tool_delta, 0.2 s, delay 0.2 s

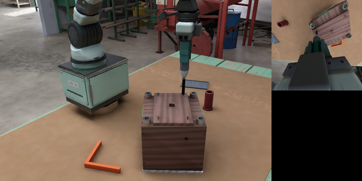R 157 289 817, 0 100 0, -38 -1 -92, 29. Camera 634, -2 45 89, 100 4 0

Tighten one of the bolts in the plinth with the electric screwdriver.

R500500504500500500471
